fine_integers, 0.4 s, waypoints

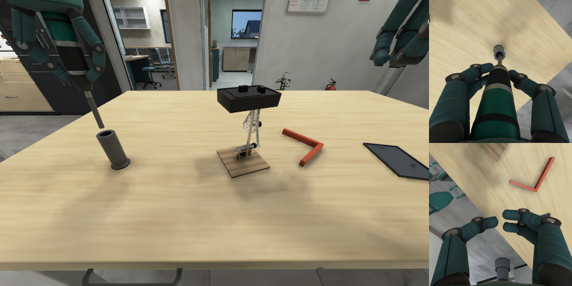R 427 -253 253, -1 -1 -100, 87 -50 0, 6, tips 0 -12 129, 12 11 131, -12 11 131. L 497 262 234, -5 3 -100, -51 86 5, 23, tips 0 20 144, 12 -20 146, -12 -21 146. Base. Head 0 35. Camera 196 0 282, 82 0 -58, 0 -100 0
42716,-25315,25273,27171,15653,-197,622,0,-1221,12944,1152,1125,13083,-1151,1096,13067,49672,26226,23393,8166,-29941,-691,2348,0,2022,14396,1151,-1975,14551,-1151,-2099,14564,0,0,0,11,6126

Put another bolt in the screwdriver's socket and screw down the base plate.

42686,-25330,25303,27166,15655,-182,678,0,-1163,12923,1151,1072,13082,-1152,1107,13061,49925,26107,35586,8261,-30283,-36,855,0,-407,13284,1152,-61,13826,-1151,-127,13818,3,-14,1,9,6121
